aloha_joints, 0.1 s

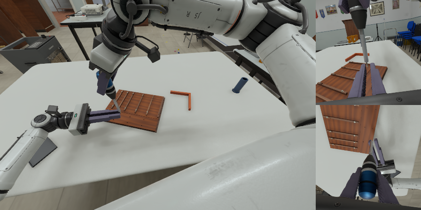R joints 103 26 -83 105 -88 69 -156, 468 48 255, 28 46 -84, -85 53 0, 37. L joints 32 36 -37 82 127 -72 95, 461 52 103, -9 -99 -13, -100 9 1, 12. Torso joints 287. Base. Head -20 50. Camera 143 -26 492, 60 -22 -77, -34 -94 0
[0.566, 0.627, -0.648, 1.427, 2.225, -1.254, 1.653, 0.09, 1.801, 0.451, -1.445, 1.830, -1.535, 1.210, -2.718, 0.29, 0.287, 0.000, 0.000, 0.000, -0.348, 0.874]

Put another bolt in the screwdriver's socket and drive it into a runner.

[0.570, 0.664, -0.631, 1.418, 2.238, -1.287, 1.658, 0.09, 1.806, 0.496, -1.441, 1.855, -1.534, 1.222, -2.706, 0.21, 0.288, 0.000, 0.000, 0.000, -0.348, 0.874]
